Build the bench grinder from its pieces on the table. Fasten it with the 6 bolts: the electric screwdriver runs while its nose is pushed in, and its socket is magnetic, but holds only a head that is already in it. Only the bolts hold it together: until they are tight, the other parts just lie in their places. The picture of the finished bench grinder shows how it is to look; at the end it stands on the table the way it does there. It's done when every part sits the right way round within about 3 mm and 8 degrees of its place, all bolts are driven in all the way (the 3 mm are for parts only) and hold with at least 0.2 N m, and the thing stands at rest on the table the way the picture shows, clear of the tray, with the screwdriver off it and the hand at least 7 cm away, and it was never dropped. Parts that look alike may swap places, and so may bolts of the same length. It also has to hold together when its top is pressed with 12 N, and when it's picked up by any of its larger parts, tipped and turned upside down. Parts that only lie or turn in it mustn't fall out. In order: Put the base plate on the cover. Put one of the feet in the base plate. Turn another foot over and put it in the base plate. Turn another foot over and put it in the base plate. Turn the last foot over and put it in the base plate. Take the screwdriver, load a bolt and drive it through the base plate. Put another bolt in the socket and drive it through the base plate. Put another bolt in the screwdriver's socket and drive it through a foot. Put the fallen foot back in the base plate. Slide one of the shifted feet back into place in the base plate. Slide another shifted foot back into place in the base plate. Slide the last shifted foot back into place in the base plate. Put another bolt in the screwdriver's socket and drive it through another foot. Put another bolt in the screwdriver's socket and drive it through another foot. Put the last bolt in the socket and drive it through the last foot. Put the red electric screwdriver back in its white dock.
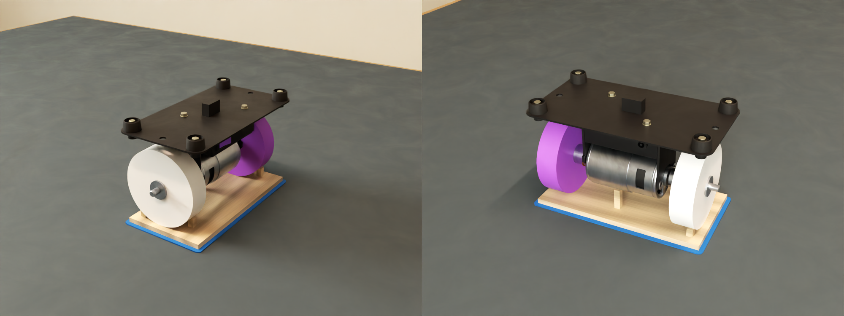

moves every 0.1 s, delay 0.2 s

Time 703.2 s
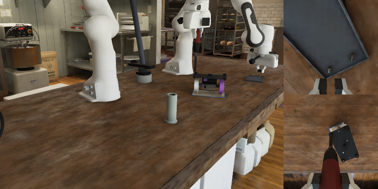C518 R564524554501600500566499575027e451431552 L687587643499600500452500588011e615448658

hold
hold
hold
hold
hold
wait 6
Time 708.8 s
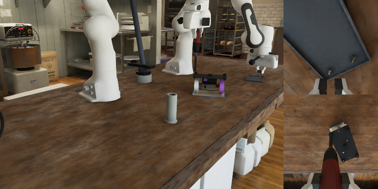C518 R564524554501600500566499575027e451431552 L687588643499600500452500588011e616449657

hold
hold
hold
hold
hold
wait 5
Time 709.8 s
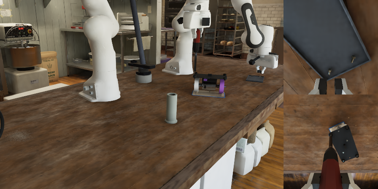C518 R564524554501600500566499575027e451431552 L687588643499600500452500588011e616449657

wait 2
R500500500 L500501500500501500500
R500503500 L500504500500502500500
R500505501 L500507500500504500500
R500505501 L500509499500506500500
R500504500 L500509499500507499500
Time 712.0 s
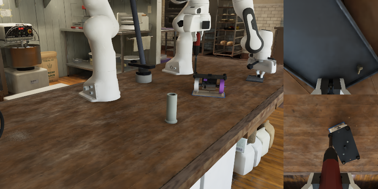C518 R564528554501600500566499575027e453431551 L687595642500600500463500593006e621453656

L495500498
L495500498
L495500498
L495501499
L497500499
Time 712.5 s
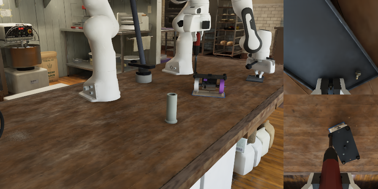C518 R564528554501600500566499575027e453431551 L684595641500600500463500593006e619453656

L498500499
L499500500500500500515
L500500500500500500505
hold
hold
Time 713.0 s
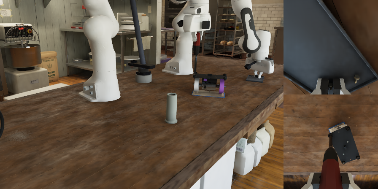C518 R564528554501600500566499575027e453431551 L683595641500600500463500593006e619452656

hold
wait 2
L500497500
L500495500
L503495501
L505496502
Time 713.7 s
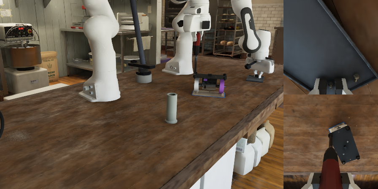C518 R564528554501600500566499575027e453431551 L683594641500600500463500593011e618452656

L507496503
L506496503
L505497503
L505496501
hold
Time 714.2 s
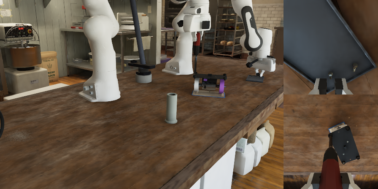C518 R564528554501600500566499575027e453431551 L686592642500600500463500593011e618451657

L501499500
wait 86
L500501500
R499500500 L499503500
L499505500500499500500
R500500500 L499506500
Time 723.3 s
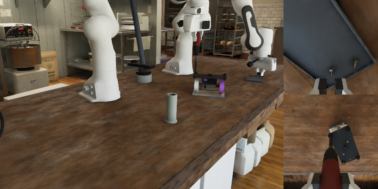C518 R564528554501600500566499575027e453431551 L687592642500600500463500593011e618451657

R500501500 L499506500
L499505500
L499503500
R500500500 L500502500
R500501500
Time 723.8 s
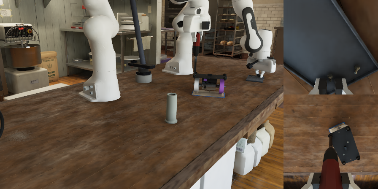C518 R564528554501600500566499575027e453431551 L686594643500600500462500592011e620453656

L502501500
hold
R501500500 L502501501
L501501501500500500497
hold
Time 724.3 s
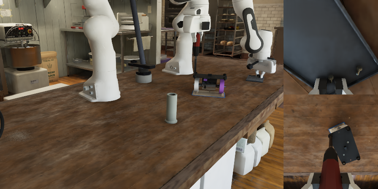C518 R564529554501600500566499575027e454431551 L687595642500600500462500592011e621453656

R500500501
L500501499500500500497
R499500501
R499500500
R499500499
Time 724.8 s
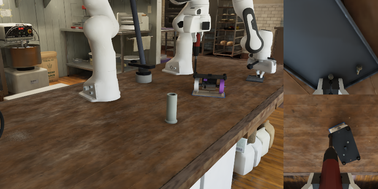C518 R564529554500600500566500575027e454431551 L687595643500600500462500592002e621453656

R500500498
hold
hold
R501500500
hold
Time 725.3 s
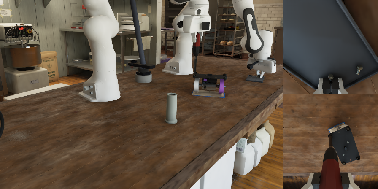C518 R564529554501600501566499575027e454431551 L687595643500600500462500592002e621453656

hold
hold
hold
R500500500
hold
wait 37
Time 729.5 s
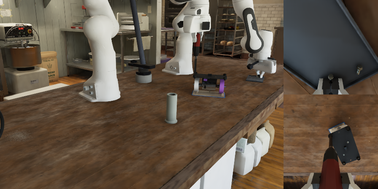C518 R564529554500600501566499575027e454431551 L687595643500600500462500592002e621453656

hold
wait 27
R500502500
R500504500
R500505500
R500505500
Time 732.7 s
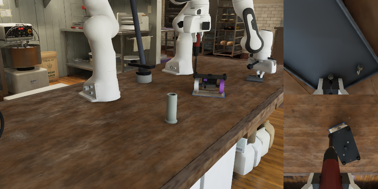C518 R564529554500600501566499575027e454431551 L687595643500600500462500592002e621453656

R500505500
R500505500
R500506500
hold
hold
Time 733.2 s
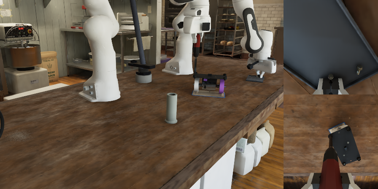C518 R564530554500600501566499575027e455431551 L687595643500600500462500592002e621453656

R499506500
hold
hold
R500506500
hold
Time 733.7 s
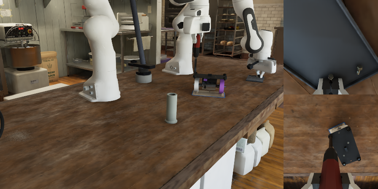C518 R564530554500600501566499575027e455431551 L687595643500600500462500592002e621453656

R499507500
R499506500
hold
hold
R500506500
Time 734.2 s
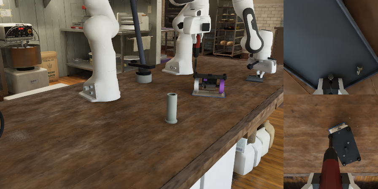C518 R564530554500600501566499575027e455431551 L687595643500600500462500592002e621453656

hold
hold
R499506500
hold
hold
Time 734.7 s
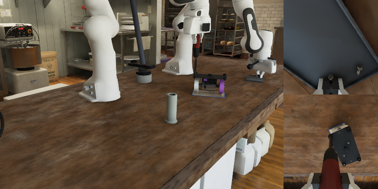C518 R564530554500600501566500575027e455431551 L687595643500600500462500592002e621453656

hold
hold
hold
hold
R500506500
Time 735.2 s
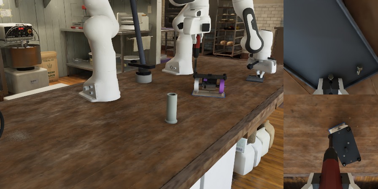C518 R564530554500600501566499575027e455431551 L687595643500600500462500592002e621453656

hold
hold
hold
hold
R499506500
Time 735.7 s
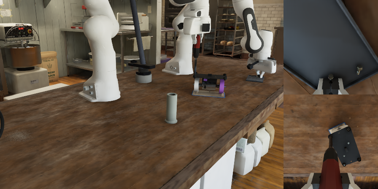C518 R564531554500600500566500575027e455431551 L687595643500600500462500592002e621453656

hold
hold
hold
hold
hold
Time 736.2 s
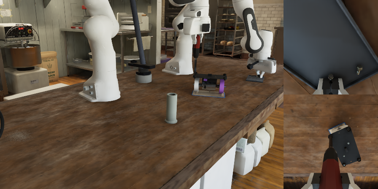C518 R564531554500600500565499576027e455431551 L687595643500600500462500592002e621453656

hold
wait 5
Re502500504
hold
hold
hold
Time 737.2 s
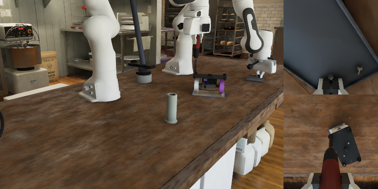C518 R564531554500600500566500575027e455431552 L687595643500600500462500592002e621453656

hold
hold
R500504499 L500499500
R500500500 L499494500
R500496500 L498486499499500500500
R499493500 L495476496496499503500
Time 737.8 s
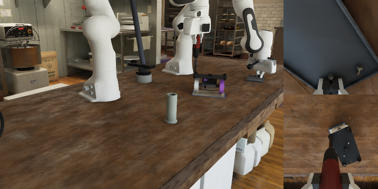C518 R564531554500600500566499575027e455431552 L687595643500600500462500592002e621453656

R500490500 L489470492493497506500
R501485500 L479469485490495509500
R501484500 L469474479489495511500
R501486499 L465479475487494513500
R501489499 L464483474486494515500
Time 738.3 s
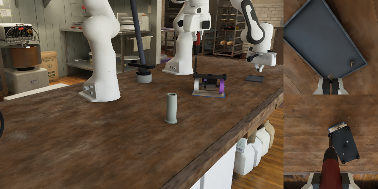C518 R564527554501600500566499575027e453431553 L682583639493599491458505591002e613445662

R500494499 L464486474486494516500
L464488474486494516500
L464490475485494517500
L465490475485494518500
L466492474485494519500
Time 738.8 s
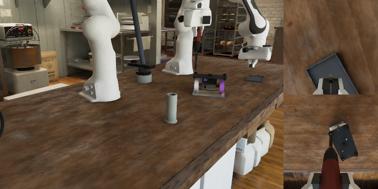C518 R564522554501600500566499575027e451431553 L663575626471590466446514583002e604440667

L466494474486495519500
L465496475486495519500
L465495474486495519500
L465495473487496519500
L463495472488497519500
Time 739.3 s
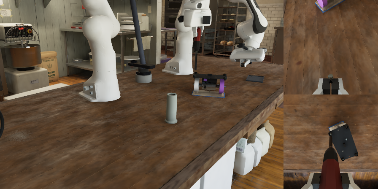C518 R564522554501600500566499575027e451431553 L645571612451565442433514573002e605440667

L463496470488497518500
L464496469489497517500
L466496470490498515500
L469496471492499513500
L475497475494499510500
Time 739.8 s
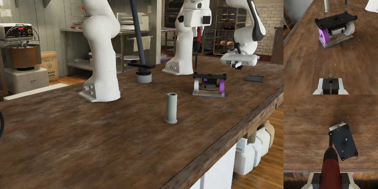C518 R564522554501600500566499575027e451431553 L626568597439533428425506566002e611444664

L481498480496500506500
L488499486
L492499491499500501500
L496499495
hold
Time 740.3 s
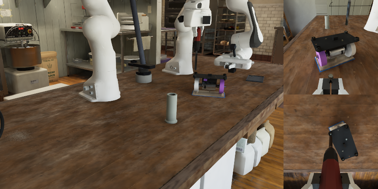C518 R564522554501600500566499575027e451431553 L614567585436517425424501565002e614447659

hold
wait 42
R503498502500499500500
R507498504
R514496509500498500500
R522493514500496500500
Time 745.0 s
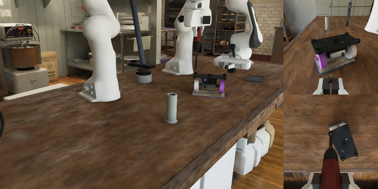C518 R565522554501600501565499576027e451431553 L613567584436517425424501565002e614447658

R530489519500493500500
R535486522500491500500
R537484523500490500500
R538483523501489499500
R537483524501488499500
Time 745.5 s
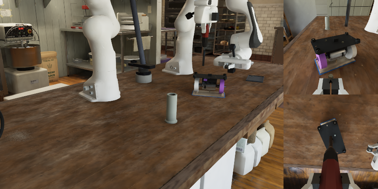C518 R577518562500600500558500582027e463431551 L613567584436517425424501565002e614447658

R536482524500488499500
R536484524500488500500
R538486523500488500500
R539495522501489500500
R538504522501491499500
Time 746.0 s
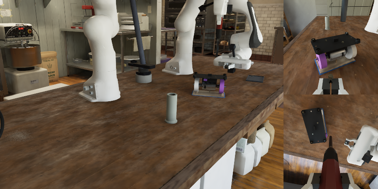C518 R597509575500600500539500592027e482436548 L613567584436517425424501565002e614447658

R528516518500493499500
R515523512500495499500
R506522505501497499500
R501516501
R499508500
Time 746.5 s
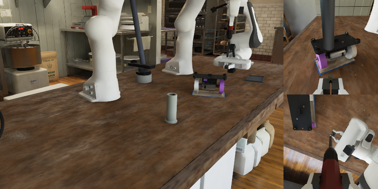C518 R613513584500600500524500597027e500445548 L613567584436517425424501565002e614447658

hold
hold
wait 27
R500501500
R500504500
R499506500
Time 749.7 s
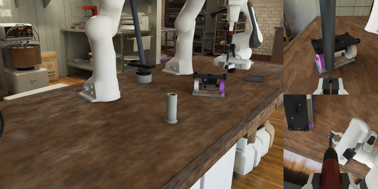C518 R613518585500600501523499597027e500446548 L613567584436517425424501565002e614447658

R499507500
R499506500
R499505500
R500503500
hold
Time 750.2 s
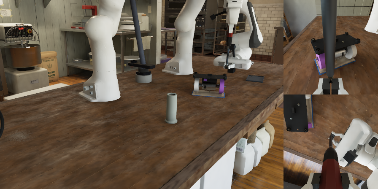C518 R613521585500600501523499597027e501446548 L613567584436517425424501565002e614447658

hold
R500500500
hold
R500501500
hold
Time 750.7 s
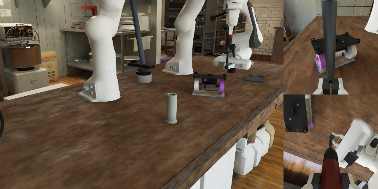C518 R613522585500600501523499597027e501446548 L613567584436517425424501565002e614447658

R500501500
R500500500499500500500
hold
hold
hold
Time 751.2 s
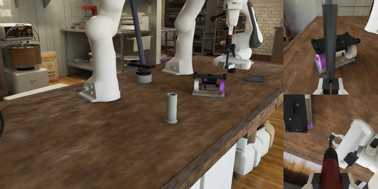C518 R613522585500600501523499597027e501446548 L613567584436517425424501565002e614447658

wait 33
L500500500500500500509
hold
hold
hold
hold
hold
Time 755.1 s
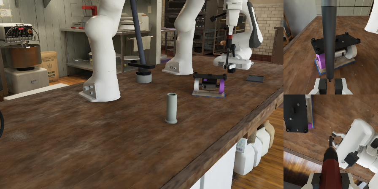C518 R613523585500600500523500597027e501446548 L613567584436517425424501565011e614447658

L502499503
L505498506
R500496500 L511498512501500499500
R499491500 L517497519502500497500
R495482499500502500500 L524497526505500493500
R489474496500505500500 L529497530507501489500
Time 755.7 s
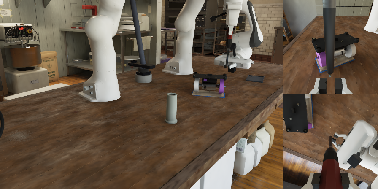C518 R613522585500600500523500597027e501446548 L616566588436518425424501565011e613446661

R478471492500508500500 L531498532509502486500
R466475488500510500500 L532500533511502484500
R457483486500512500500 L532502532512503483500
R454491485500513500500 L531502530512503483500
R454499485500514501500 L530503528513504483500
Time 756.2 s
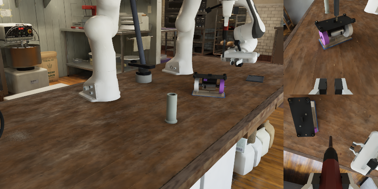C518 R604511582501600501533499594027e489439548 L630565602441540430426507567011e606441666

R454504485500514501500 L530503528514504482500
R455510485500513501500 L530504528514504481500
R456516485499512501500 L530504529514505481500
R464523488499510501500 L529505529515505482500
R477527493500508501500 L530507529515505483500
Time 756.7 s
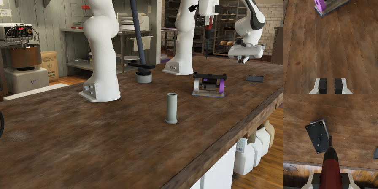C518 R580511574502600501555498583027e464432552 L646566618454571446434514574011e599437670

R489525497500505501500 L530509529515505483500
R496517499 L531509529515506483500
R499509501 L532510528515506484500
L532513529515506485500
R500501500 L530519527514505486500
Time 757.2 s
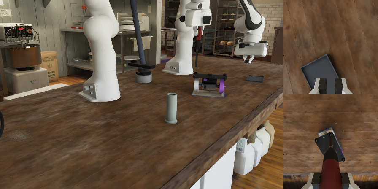C518 R569523570501600501566499575027e457431553 L662570634475592471446512583011e598436671

L527525525513505487500
L520529519511504490500
L512529512508503492500
L506525505505502494500
L502520502
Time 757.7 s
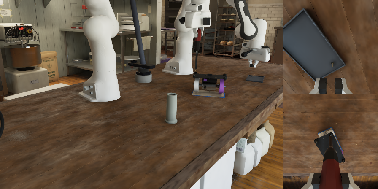C518 R568524570501600501565499576027e457431553 L677582648496600496456502590011e610443666

R500499500 L500512500
hold
L500501499
hold
hold
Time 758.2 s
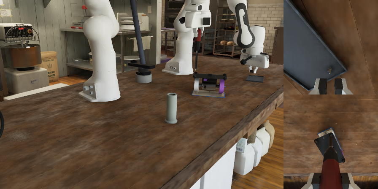C518 R569524570500600501565499576027e457431553 L678589649500600499457501590011e614446664

hold
hold
hold
hold
hold
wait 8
